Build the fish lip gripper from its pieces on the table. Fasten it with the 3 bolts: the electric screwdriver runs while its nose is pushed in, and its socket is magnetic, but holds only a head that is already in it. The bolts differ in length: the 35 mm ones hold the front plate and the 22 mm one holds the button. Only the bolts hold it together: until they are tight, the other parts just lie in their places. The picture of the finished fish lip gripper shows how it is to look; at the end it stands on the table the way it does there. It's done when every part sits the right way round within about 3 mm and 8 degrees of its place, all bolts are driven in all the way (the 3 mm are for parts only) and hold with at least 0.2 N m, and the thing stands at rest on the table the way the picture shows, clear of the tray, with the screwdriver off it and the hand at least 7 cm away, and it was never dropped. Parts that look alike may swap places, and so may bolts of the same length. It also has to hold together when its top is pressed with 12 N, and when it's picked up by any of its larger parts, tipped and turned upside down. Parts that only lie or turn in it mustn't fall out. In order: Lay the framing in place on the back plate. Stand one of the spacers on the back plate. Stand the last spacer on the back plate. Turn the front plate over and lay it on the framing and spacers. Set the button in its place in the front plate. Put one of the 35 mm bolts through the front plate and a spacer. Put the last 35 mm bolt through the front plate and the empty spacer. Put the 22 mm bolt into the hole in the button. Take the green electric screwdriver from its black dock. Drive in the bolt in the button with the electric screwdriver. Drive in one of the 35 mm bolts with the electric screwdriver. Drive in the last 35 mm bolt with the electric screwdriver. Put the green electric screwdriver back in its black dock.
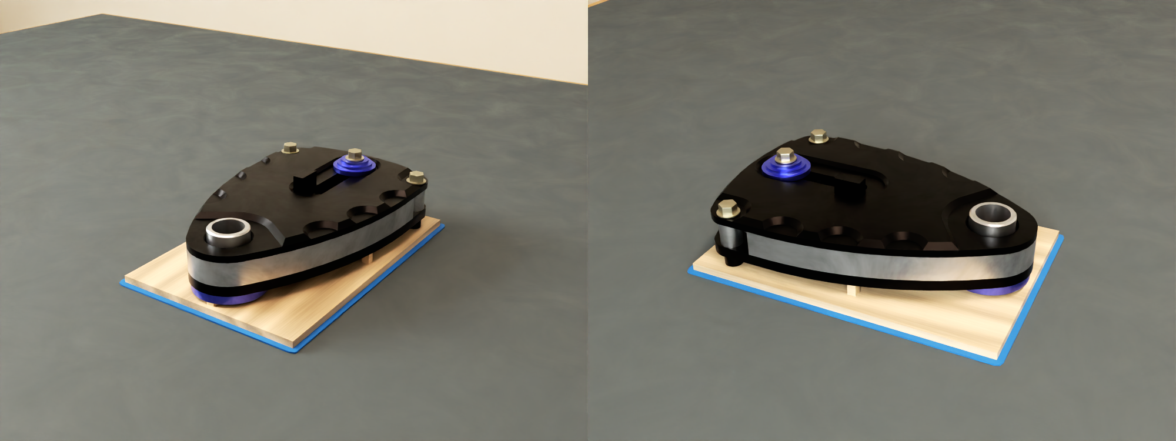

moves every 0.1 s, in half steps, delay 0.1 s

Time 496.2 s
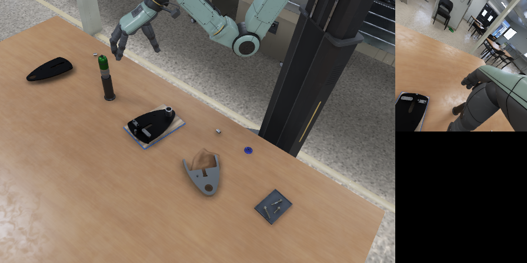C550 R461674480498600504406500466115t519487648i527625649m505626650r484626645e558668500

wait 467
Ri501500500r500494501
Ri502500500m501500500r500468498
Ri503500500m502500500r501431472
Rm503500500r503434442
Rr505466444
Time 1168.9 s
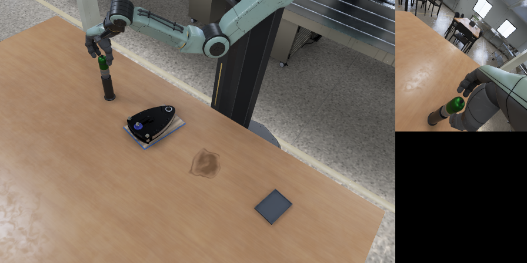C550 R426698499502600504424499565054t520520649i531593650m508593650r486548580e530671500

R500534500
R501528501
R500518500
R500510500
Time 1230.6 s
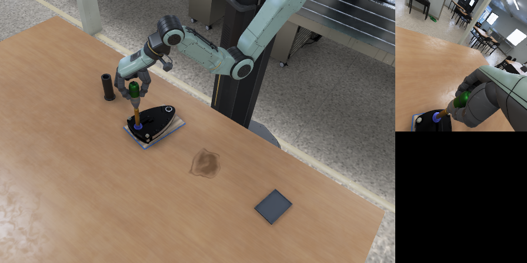C550 R461694450499600503400499492025t519533649i530577650m508578649r486552568e553687491

R500508500
hold
R501508499
hold
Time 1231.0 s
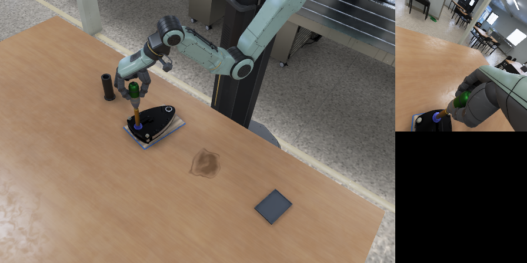C550 R461695450499600503400499492025t519533649i530577650m508578649r486552568e553687491

R500508500
R501508501
R501508501
R500510500
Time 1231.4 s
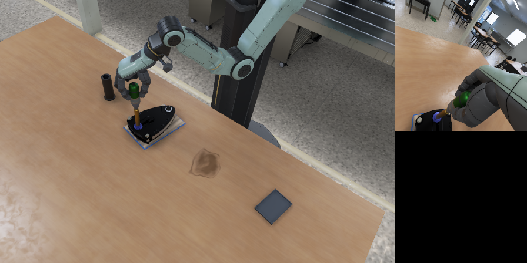C550 R461695450499600503400499492025t519533649i530577650m508578649r486552568e553688491

R500510500
hold
R501510501
hold
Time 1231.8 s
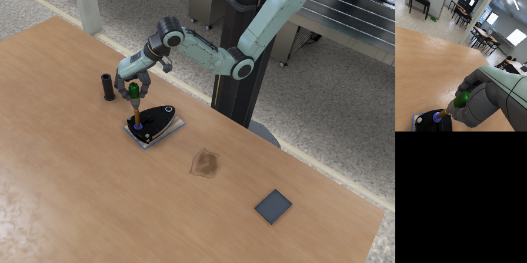C550 R461696450499600503400499492025t519533649i530577650m508578649r486552568e553688491

Rt504534488
R501510501
hold
Rt508534488i498483494
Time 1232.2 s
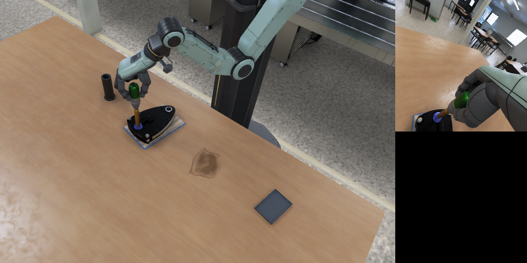C550 R461696450499600503400499491024t509533647i530574649m509580649r486552568e554688491

R500508503t517534489i498486495m499481493
Rt520534489
R501508501t512534488i497483494m499483493
Rt506535488m499485494
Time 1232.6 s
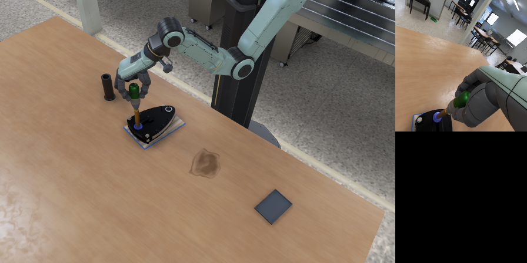C550 R461696450499600503400499492025t522532649i532577650m509577649r486552568e554688491

Rm499486494
hold
hold
Rt503534488
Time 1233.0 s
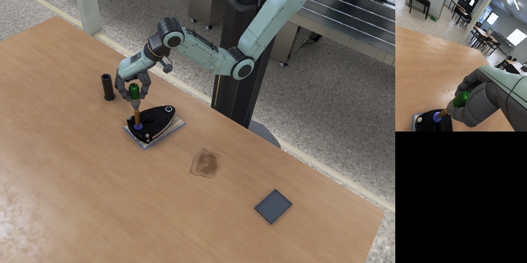C550 R461696450499600503400499492025t522532649i532577650m508577649r486552568e554688491

hold
Rt502534488
hold
hold
hold
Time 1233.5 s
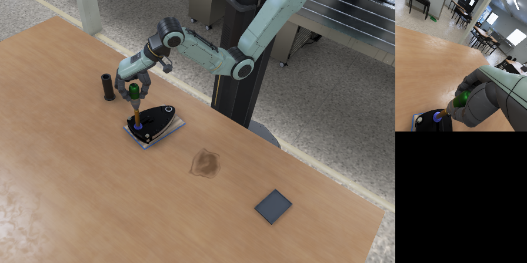C550 R461696450499600503400499492025t521532649i532576650m508577649r486552568e554688491

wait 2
R500506500
R500504500
R501502501
R501500501
R500500500
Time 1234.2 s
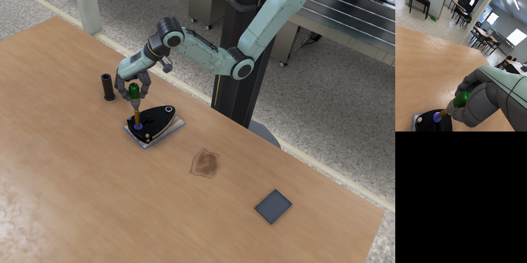C550 R461695450499600503400499492025t521532649i532576650m508577649r486552568e553688491

R500498500t502534488
R501496499
R500490500
R500484500
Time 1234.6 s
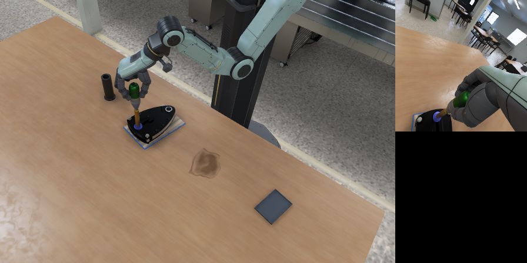C550 R461695450499600503400500492025t520532649i532576650m508577649r486552568e553687491

R500480500
R501482501
R501486501
R500490500
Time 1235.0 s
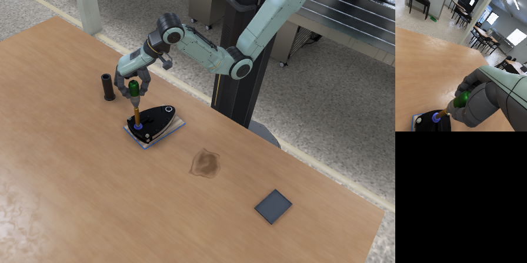C550 R461692450499600503400499492025t520532649i532576650m508577649r486552568e552686490

R500494500
hold
hold
hold
hold
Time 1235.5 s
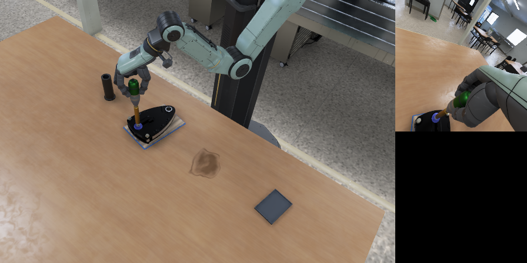C550 R461691450499600503400499492025t520532649i532576650m508577649r486552568e551686490

hold
hold
hold
Rt504534488
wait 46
Ri496481494
hold
Ri496481493
hold
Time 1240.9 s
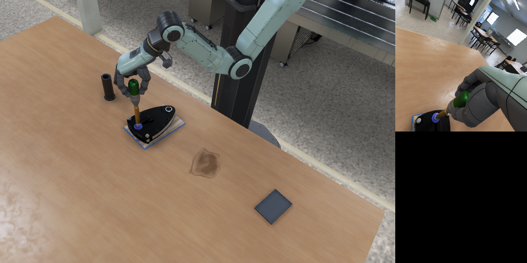C550 R461691450499600503400499492026t520533649i531577650m508577649r486552568e551686490

hold
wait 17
Rt503534488
hold
hold
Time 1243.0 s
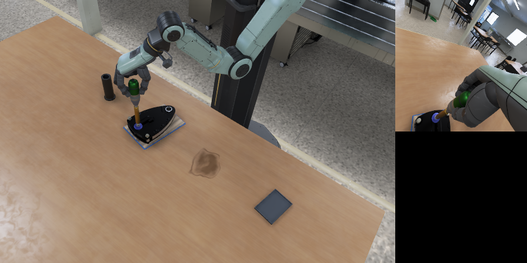C550 R461691450499600503400499492026t519532649i530577650m508577649r486552568e551686490

hold
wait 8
R501496499
R507496493
R514496483
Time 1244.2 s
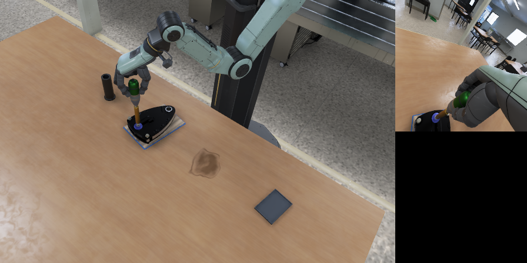C550 R461691450499600503400499492026t519532649i530577650m508577649r486552568e552686490

R529498469
R539500457
R539504457503498500500
R531508464
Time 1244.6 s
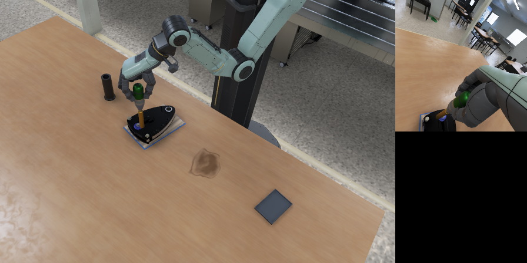C550 R468691442499600503400499492026t519532649i530577650m508577649r486552568e555687486

R519508476i498481494
R507506490
hold
Ri496481493
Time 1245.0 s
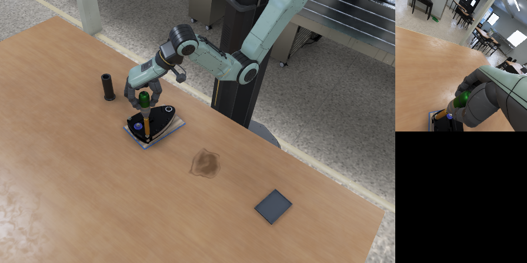C550 R471693438499600504400499492025t519533649i532576650m508578649r486552568e557688485

hold
hold
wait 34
Rt505534487
hold
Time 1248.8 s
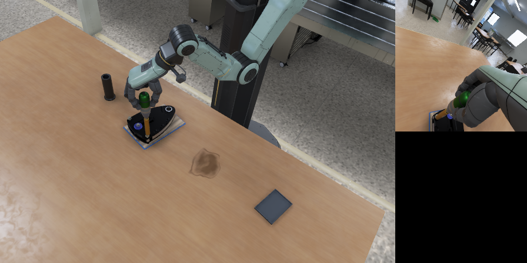C550 R471693438499600504400499491026t519532649i530577650m508578649r486552568e557688485

Rt505534488
Rt504534488
hold
hold
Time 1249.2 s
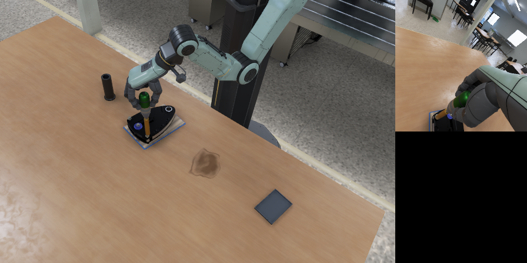C550 R471693438499600504400499491026t520532649i530577650m508578649r486552568e557688485

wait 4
R500498497
R499498496
R499498496
hold
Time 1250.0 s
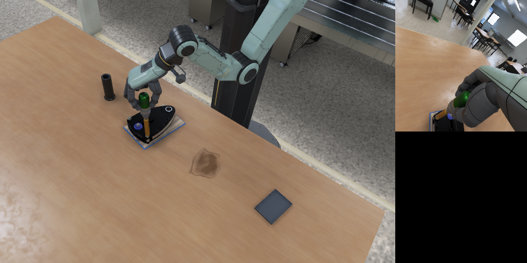C550 R471694437499600504400500492026t520532649i530577650m508578649r486552568e557687485

hold
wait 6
Rt503534488
hold
hold
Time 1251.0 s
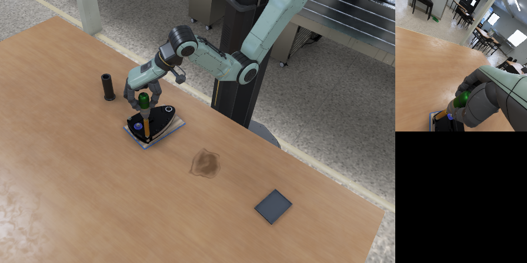C550 R471693437499600504400499491026t519532649i530577650m508578649r486552568e557687485

hold
hold
hold
hold
Rt504534488
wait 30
Rt505534488
R499496501
hold
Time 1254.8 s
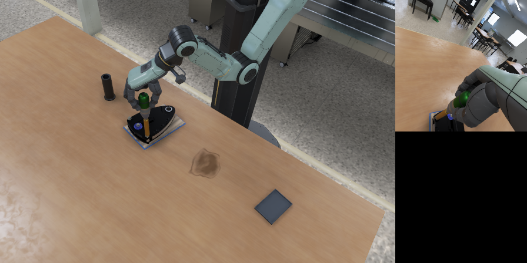C550 R471693437499600504400499491026t520532649i530577650m508578649r486552568e557687485

R500498500t504534488
hold
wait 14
Rt503534488
hold
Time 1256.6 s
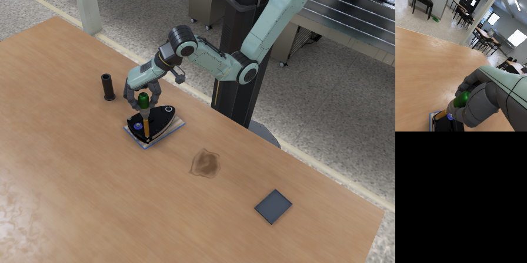C550 R471693437499600504400499492026t519532649i530577650m508578649r486552568e557687485

hold
hold
Rt504534488
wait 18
Rm500485493
hold
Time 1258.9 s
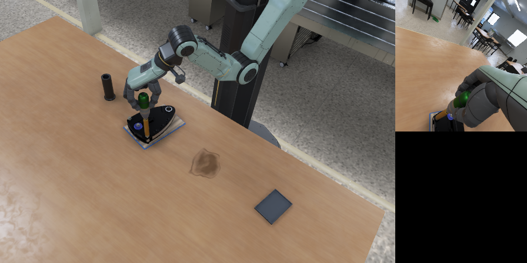C550 R471693437499600504400499491026t519532649i530577650m508578649r486552568e557687485

hold
hold
Rt505534488
R500502500e499510499
R500510500
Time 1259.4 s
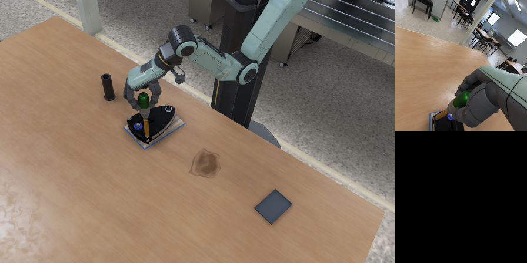C550 R471694437499600504400499492026t519532649i530577650m508578649r486552568e557688485

R501512501e500518500
R501508501
hold
hold
